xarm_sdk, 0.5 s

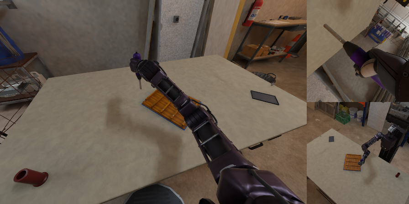R 676 8 252, 94 -30 -16, 27 94 -20, 0, tips 13 44 99, 18 47 103, 4 29 99, -10 41 102, -22 39 89. Base. Head -5 45. Camera 135 -10 513, 70 -6 -72, -9 -100 0
arm.set_servo_cartesian([676.0, 8.0, 252.5, -128.7, 74.8, -145.5])
arm.set_gripper_position(0)
arm.move_thumb(13.1, 44.3, 98.9)
arm.move_index(18.1, 46.8, 102.6)
arm.move_middle(4.3, 29.4, 98.6)
arm.move_ring(-10.3, 41.2, 102.2)
arm.move_little(-22.4, 38.5, 89.4)
base.move(0.0, 0.0, 0.0)
head.move(-5.2, 45.5)

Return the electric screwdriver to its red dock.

arm.set_servo_cartesian([674.1, 9.4, 253.8, -130.2, 74.4, -146.9])
arm.move_thumb(18.1, 62.3, 88.9)
arm.move_index(16.4, 28.5, 93.1)
arm.move_middle(4.4, 28.0, 98.1)
arm.move_ring(-10.3, 41.1, 102.2)
arm.move_little(-21.9, 37.0, 88.9)
base.move(-49.4, 0.5, 13.4)
